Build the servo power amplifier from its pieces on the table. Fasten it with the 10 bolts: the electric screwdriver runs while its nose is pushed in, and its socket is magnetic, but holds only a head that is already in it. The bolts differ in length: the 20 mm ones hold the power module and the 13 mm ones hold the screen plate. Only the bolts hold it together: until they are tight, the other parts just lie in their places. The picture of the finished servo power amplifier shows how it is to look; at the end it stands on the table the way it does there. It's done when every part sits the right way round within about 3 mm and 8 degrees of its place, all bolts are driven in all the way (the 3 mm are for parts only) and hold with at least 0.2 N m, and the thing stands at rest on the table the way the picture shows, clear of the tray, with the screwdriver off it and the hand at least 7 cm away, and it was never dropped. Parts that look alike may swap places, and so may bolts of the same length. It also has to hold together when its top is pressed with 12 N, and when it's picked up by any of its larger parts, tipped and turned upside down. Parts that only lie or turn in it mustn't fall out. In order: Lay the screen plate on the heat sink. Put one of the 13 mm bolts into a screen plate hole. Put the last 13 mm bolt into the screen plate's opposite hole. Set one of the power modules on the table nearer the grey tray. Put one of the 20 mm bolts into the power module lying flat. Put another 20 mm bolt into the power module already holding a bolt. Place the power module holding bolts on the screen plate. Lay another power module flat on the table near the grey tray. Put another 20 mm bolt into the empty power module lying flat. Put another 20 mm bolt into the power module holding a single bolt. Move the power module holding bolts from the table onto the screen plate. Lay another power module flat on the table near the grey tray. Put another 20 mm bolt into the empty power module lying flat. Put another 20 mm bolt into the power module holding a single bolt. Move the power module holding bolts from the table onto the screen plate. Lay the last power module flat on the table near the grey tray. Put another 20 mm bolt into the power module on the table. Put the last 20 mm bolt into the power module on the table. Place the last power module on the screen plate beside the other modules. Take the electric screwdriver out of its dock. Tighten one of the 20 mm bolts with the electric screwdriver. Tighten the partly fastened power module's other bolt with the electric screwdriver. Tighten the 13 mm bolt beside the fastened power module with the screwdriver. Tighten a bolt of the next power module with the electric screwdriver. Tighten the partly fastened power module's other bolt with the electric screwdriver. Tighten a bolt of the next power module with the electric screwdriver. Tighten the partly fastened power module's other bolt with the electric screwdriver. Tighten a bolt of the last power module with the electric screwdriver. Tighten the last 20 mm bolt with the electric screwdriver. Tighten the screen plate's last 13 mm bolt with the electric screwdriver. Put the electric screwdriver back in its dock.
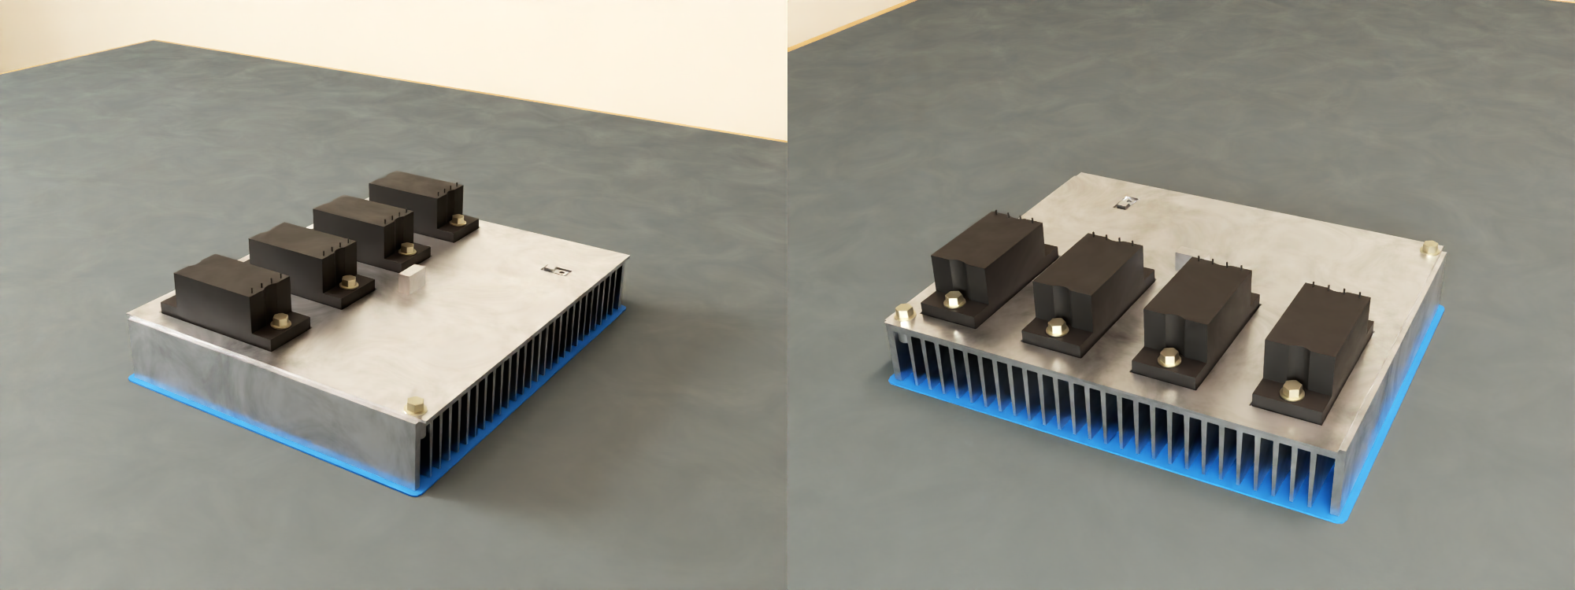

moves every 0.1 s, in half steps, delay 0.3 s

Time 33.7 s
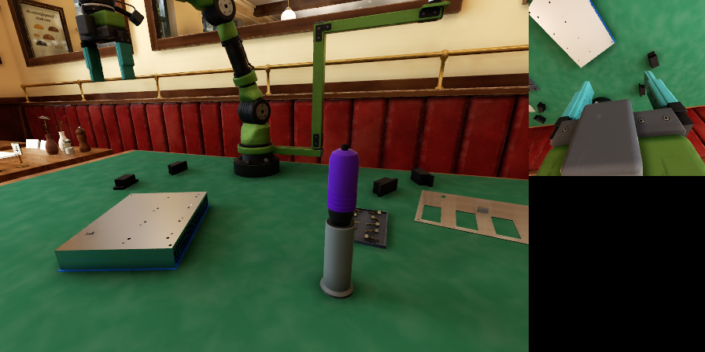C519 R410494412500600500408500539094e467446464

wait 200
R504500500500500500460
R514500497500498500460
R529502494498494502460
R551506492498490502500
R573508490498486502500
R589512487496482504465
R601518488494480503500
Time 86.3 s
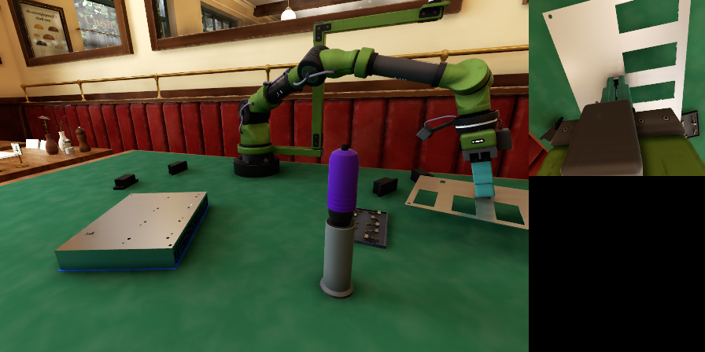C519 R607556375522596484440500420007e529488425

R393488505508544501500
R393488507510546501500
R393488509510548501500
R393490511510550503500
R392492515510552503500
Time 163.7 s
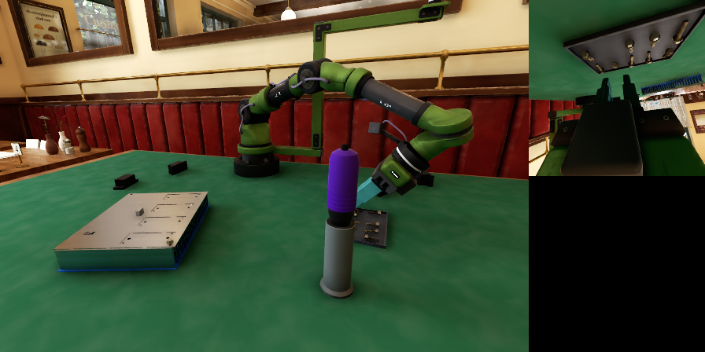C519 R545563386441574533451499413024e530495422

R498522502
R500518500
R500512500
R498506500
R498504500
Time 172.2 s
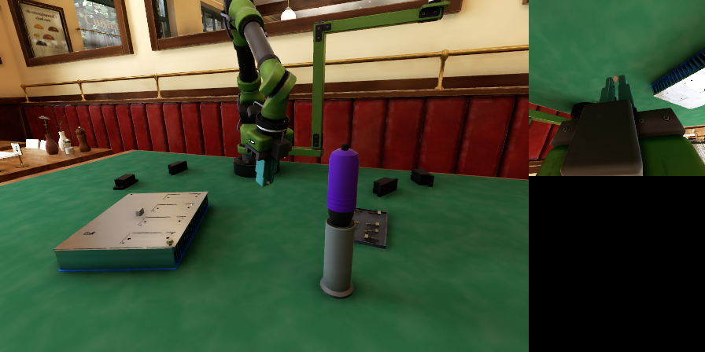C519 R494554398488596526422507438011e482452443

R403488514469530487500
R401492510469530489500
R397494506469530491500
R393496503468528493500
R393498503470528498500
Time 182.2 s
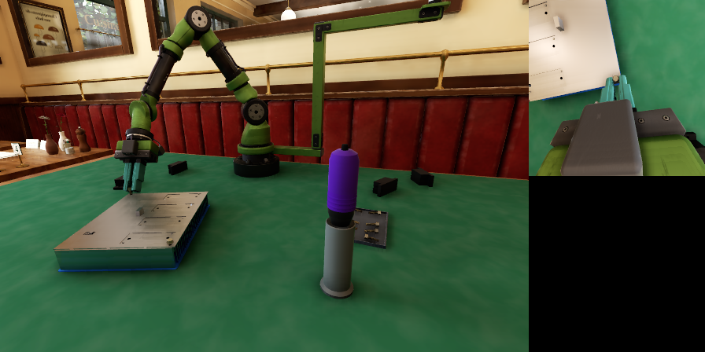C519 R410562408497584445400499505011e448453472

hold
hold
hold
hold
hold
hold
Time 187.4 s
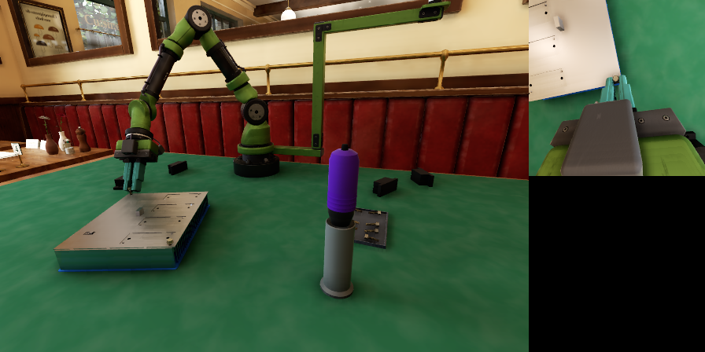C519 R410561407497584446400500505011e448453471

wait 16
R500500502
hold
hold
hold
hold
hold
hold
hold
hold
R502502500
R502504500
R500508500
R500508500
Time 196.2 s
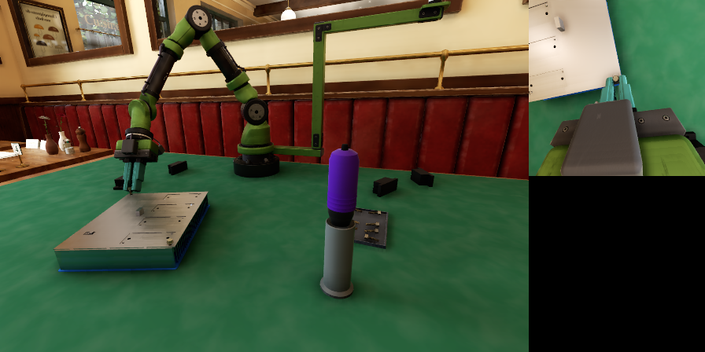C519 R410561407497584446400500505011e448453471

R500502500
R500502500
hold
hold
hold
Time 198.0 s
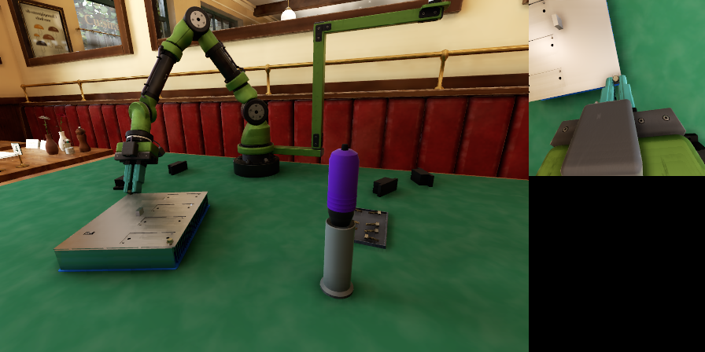C519 R410563407497584446400500505011e447454472

hold
hold
hold
hold
hold
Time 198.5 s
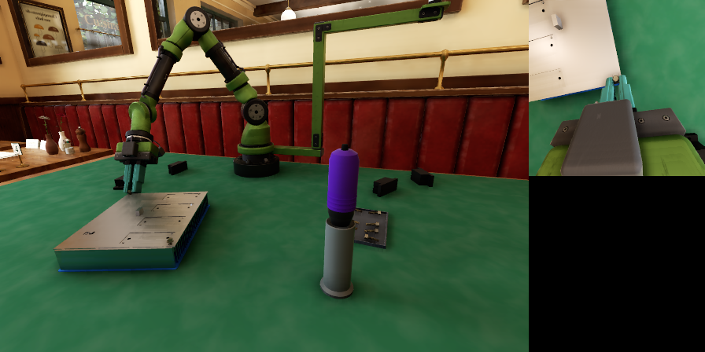C519 R410563407497584446400500505011e447454472

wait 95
R500500500500500500514
R500500500500500500508
hold
hold
hold
hold
R500498500
R500496500
R500492500
R502482500
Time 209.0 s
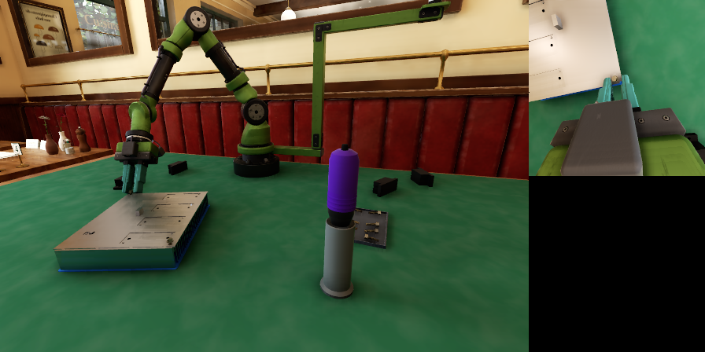C519 R410563407497584446400500505019e447454472

R500474504
R495468510502504498500
R486466521506508498500
R475468538510512499500
R463472555514520497540
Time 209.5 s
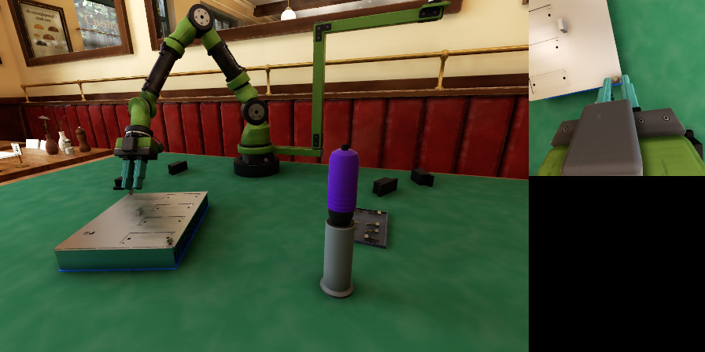C519 R410559408497584446400500505019e450452472

R452476572518526495540
R445484584521530494540
R443496588521532494540
R443502588521532494540
R445508590521530492540
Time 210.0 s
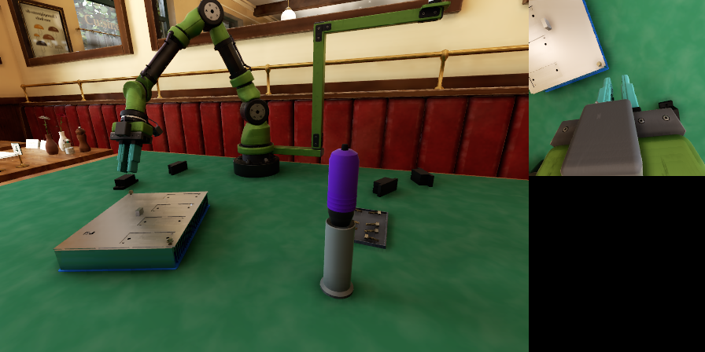C519 R402551420492590457402501520019e458448472

R449512586521528492531
R456512575517526493500
R465512557512520495500
R477510540508512495500
R486506523506508497500
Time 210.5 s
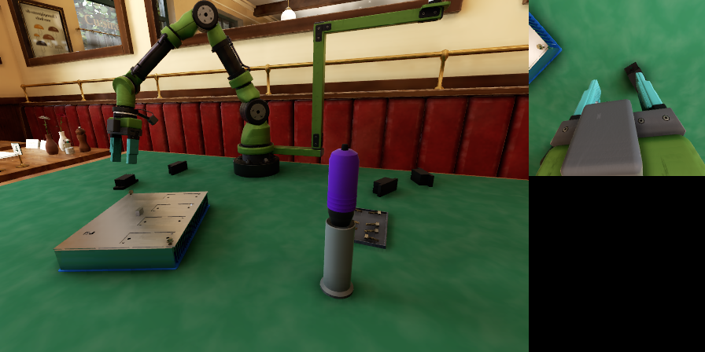C519 R387551444489597478412501548073e454450471

R495504510
R500502500
hold
hold
hold
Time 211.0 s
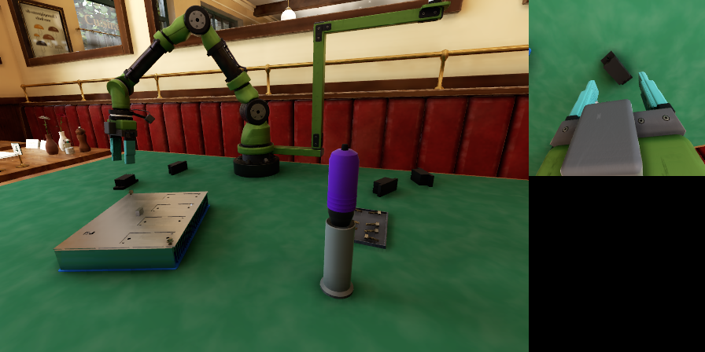C519 R381553454490599486418500558075e449452470

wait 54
R500500500500498500487
R500500500502494500500
R500500500504488500500
R498504498508478499500
R496508498510468497500
R496512496512458495500
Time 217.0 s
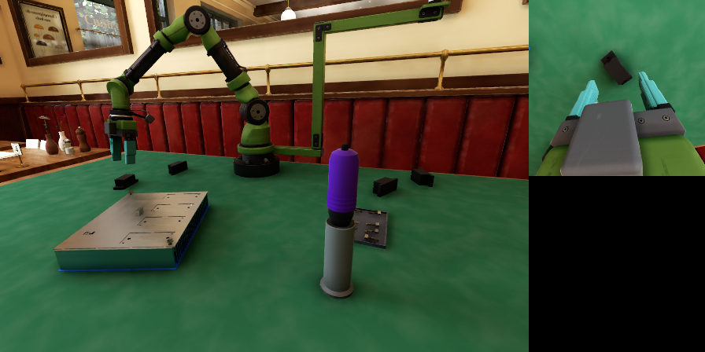C519 R381554454491599487416499555072e449452470

R496514498515456493500
R496514498513460493500
R496514498510468495500
R498512498506480498500
R500508498502488498500
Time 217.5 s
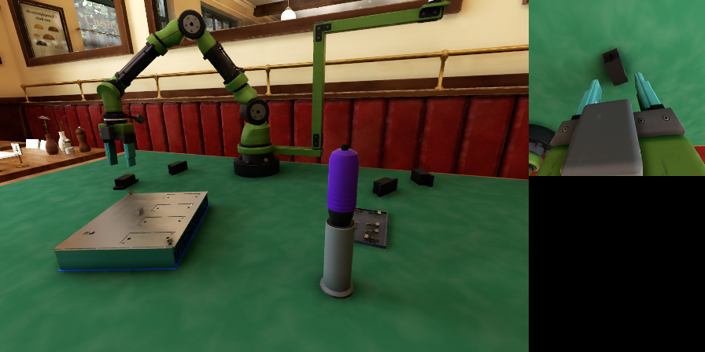C519 R380556453498600496403499523062e445455468

R500502500
hold
hold
hold
hold
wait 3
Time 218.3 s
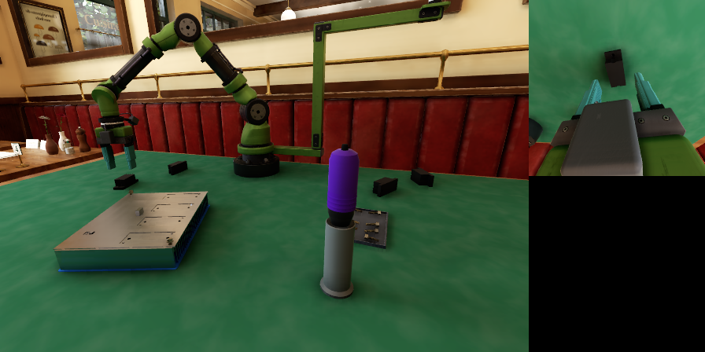C519 R380558453500600500400501509062e442458467

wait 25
R500504500500500500488
R500512500
R502522500
R502534500
R500538500502500502500
R500536500
R502528500500500500500
R500520500
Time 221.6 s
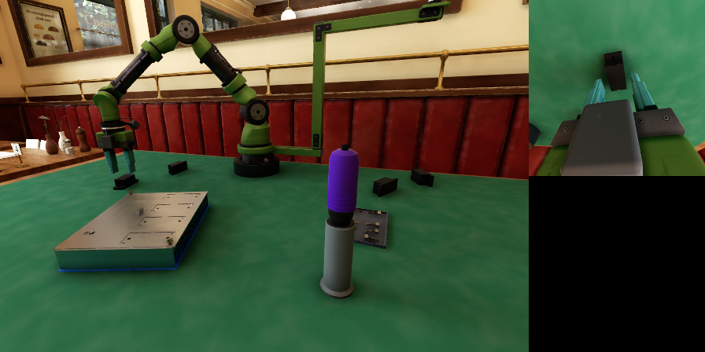C519 R380563453501600500400501509050e440459466

R500516500
R500510500
R500504500
hold
hold
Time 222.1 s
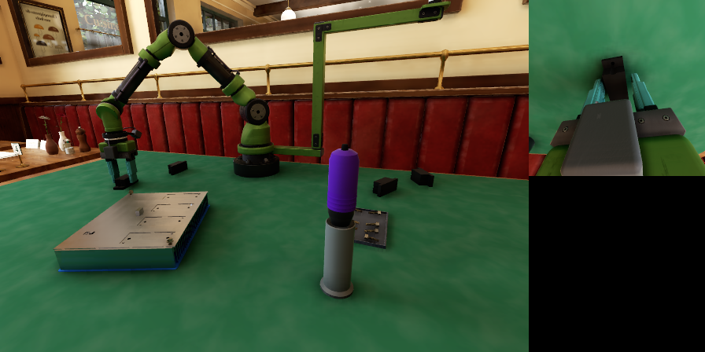C519 R380570453500600500400500509050e437462465

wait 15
R500500502500500500460
R500500500500500500460
R500500500500500500460
hold
hold
R500500500500500500460
hold
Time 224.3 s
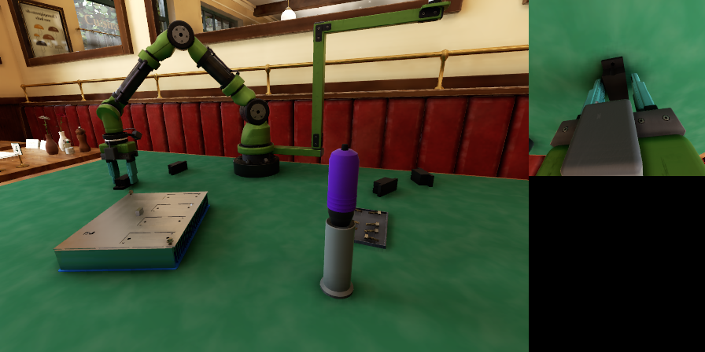C519 R380571453500600500400500509050e437462465

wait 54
R500496500
R500490500
R502482498500502500500
R509472491500504500500
R522462480500510500500
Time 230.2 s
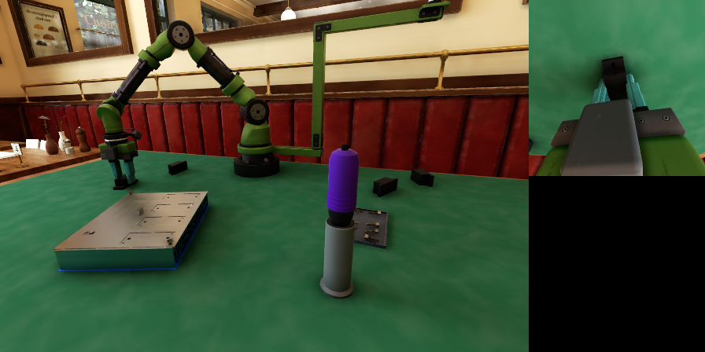C519 R380571453500600500400500509033e437462465

R539458465500518500500
R559462447500524498500
R571466438500530498500
R579472436500536500500
R583476439500538500500
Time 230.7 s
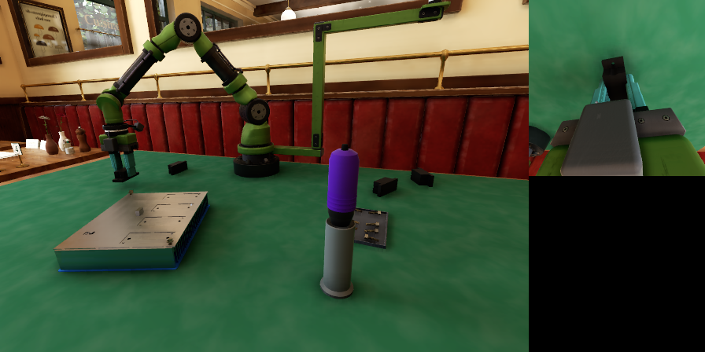C519 R385562448500600500401500517033e444457464

R585480439500540498500
R589484441500542498500
R591488445500542500500
R591490447500544500500
R592490449500546498500
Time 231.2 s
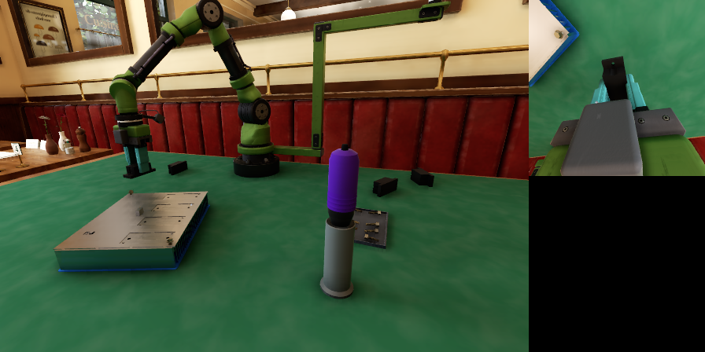C519 R406555431500600500413499548033e460450460

R594492451498548498500
R596498454498548500500
R600504456500550500500
R600508458500552498500
R599510462500552498500
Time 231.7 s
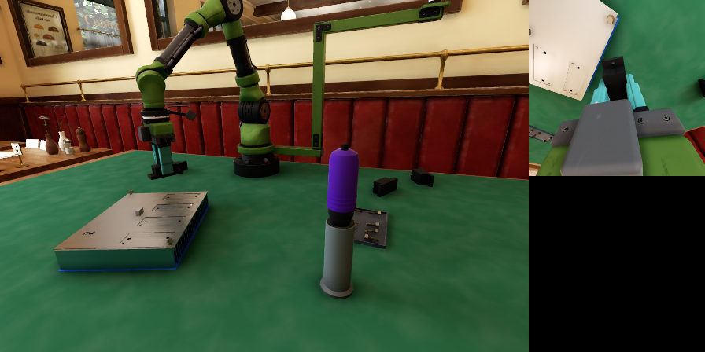C519 R432552417499600500440499580033e473446461

R599514466500552500500
R599518468498554500500
R601520472498554500500
R598524476500550498500
R590534477500544498500
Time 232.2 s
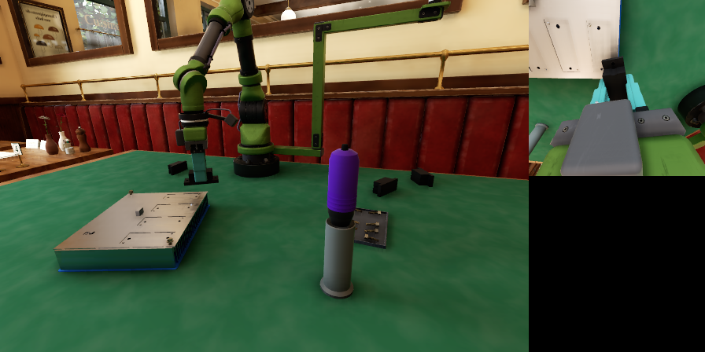C519 R459555406499600501484499599033e482445459

R576542478500538500500
R554542482500528500500
R533538489498516500500
R514530495498508500500
R504520498
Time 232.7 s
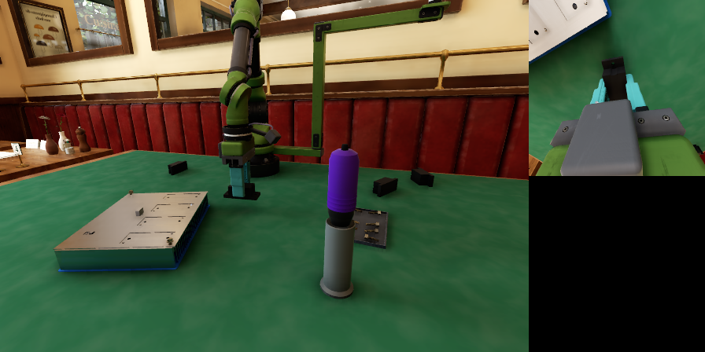C519 R484563399499600501527499596033e489448451

R500514500
R500508500
R500506500
hold
hold
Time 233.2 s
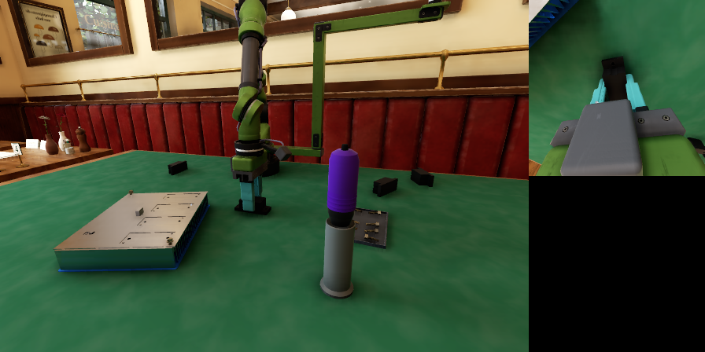C519 R488570398499600500535500594033e492451445

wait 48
R500504500500500500514
R500504500500500500512
hold
hold
hold
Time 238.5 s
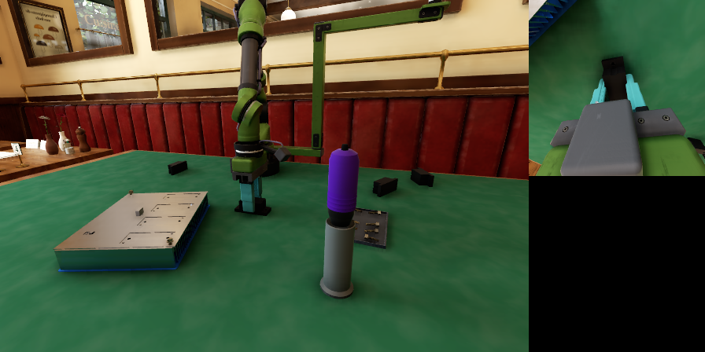C519 R488571398500600500535500594033e492451445

hold
hold
R500496500
R500492498
R500484498
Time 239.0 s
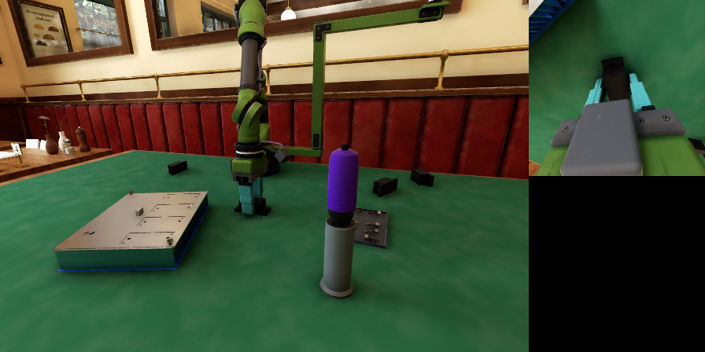C519 R488571398500600500535500594045e492452444

R500474498
R504464496498500498500
R511460493496500496500
R530464480493498489500
R549470464488498481479
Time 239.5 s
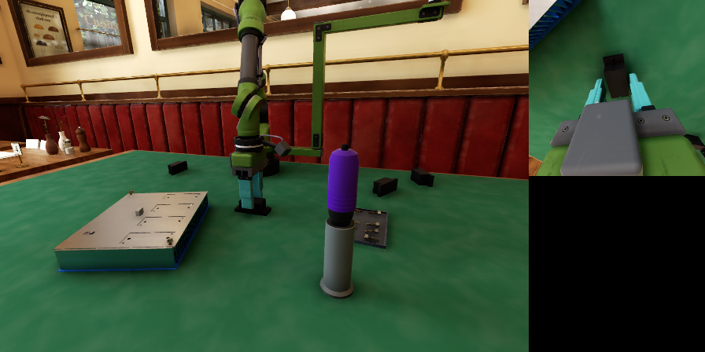C519 R489567397500600500535500594045e492450447

R570480452482498470500
R589488443479498464500
R599496444481496460500
R605500446485496459500
R606508452487496459500
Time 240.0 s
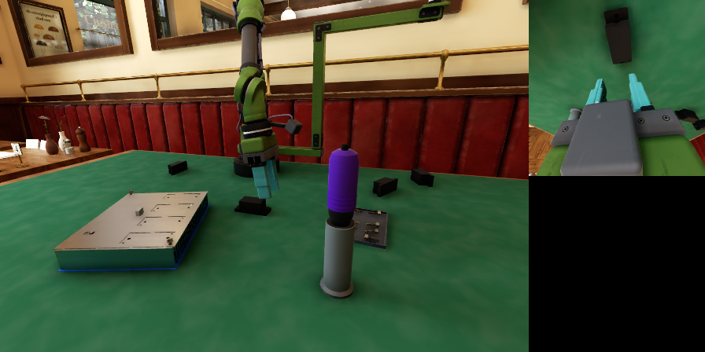C519 R502559389518598489534505594036e490448451

R606514456489496461500e481536442
R595516464493496465500
R581518470496496470500
R556516478498498478500
R533512489499498488500
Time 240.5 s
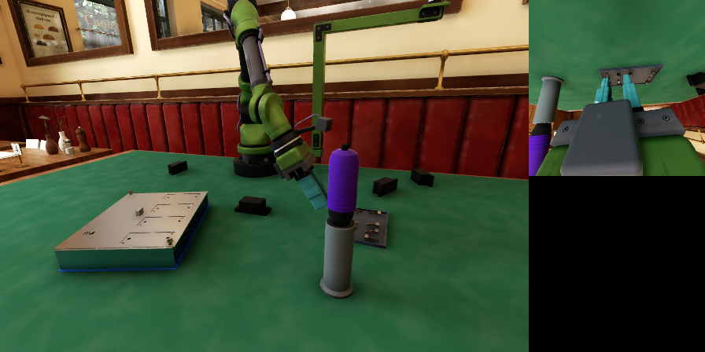C519 R530561376552583479532504595024e485454440

R516506495498498494500
hold
hold
hold
hold
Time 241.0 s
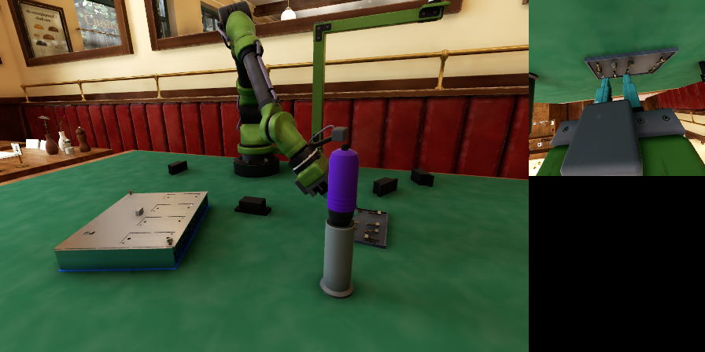C519 R541563372564574480530500595024e482462430

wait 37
R500504500500502500495
R500508500
R500514500
R500522500500502498500
R500522500
R500516500
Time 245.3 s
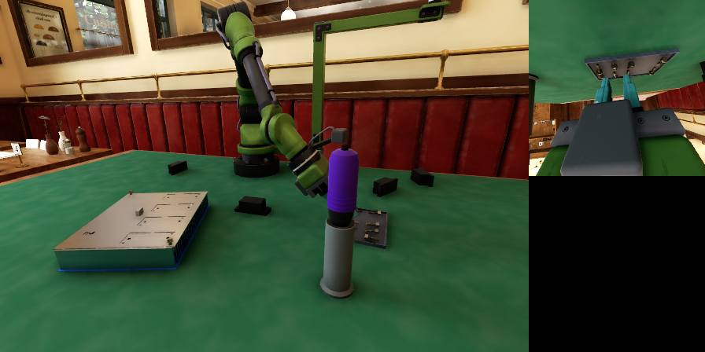C519 R541564372564574479531501595019e481463429

R500510500
R500508500
hold
hold
R500500500500500500481
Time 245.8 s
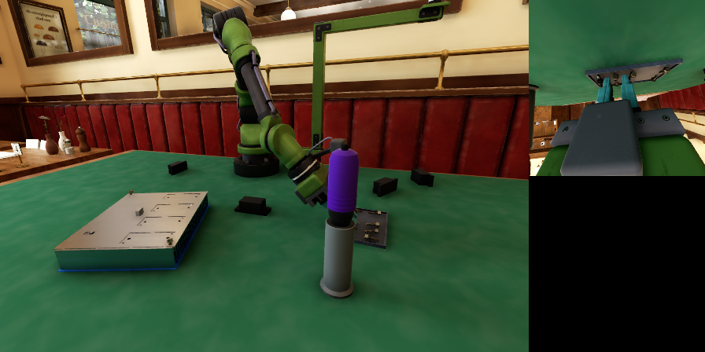C519 R541569372564574479532500595019e479466426

hold
hold
hold
hold
hold
hold
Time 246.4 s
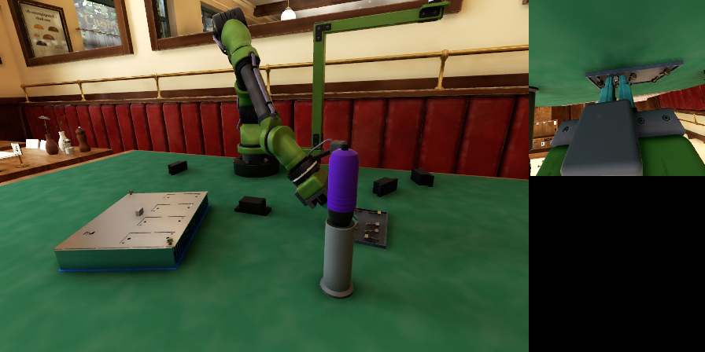C519 R541570372564574479532500595011e479467426

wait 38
R500498500
R500492500
R498482502
R494476505500500502500
R485472517504500504500
R473470532507500509500
R456472549511498513500
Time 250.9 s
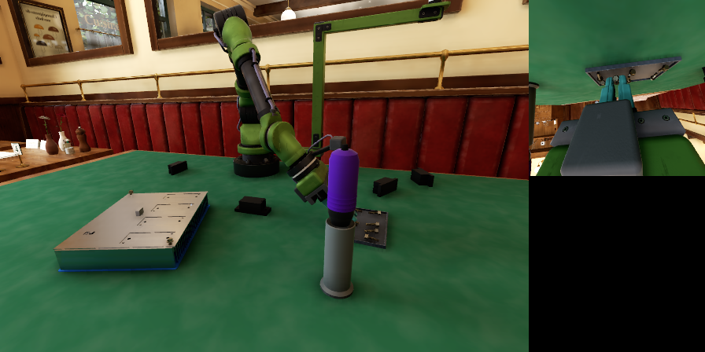C519 R541567372564574478532500595011e480465427

R443476564512498519500
R434480573516498527500
R430482575519498538500
R430484569522498546500
R433486559522500552500
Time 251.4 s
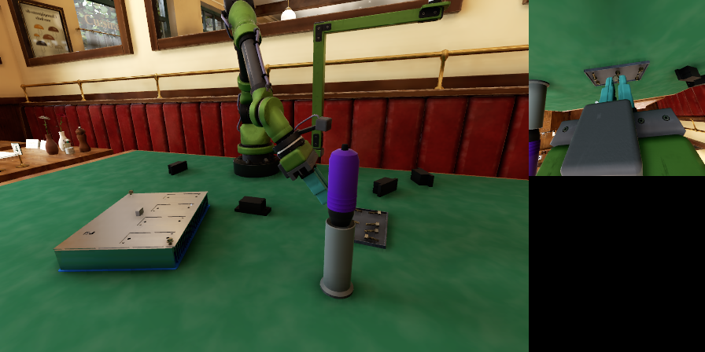C519 R529559384554583485531497595011e483454440

R438488543520500556500
R444490526519500560500
R451490508519500562500
R456492496517500562500
R461496485517498562500
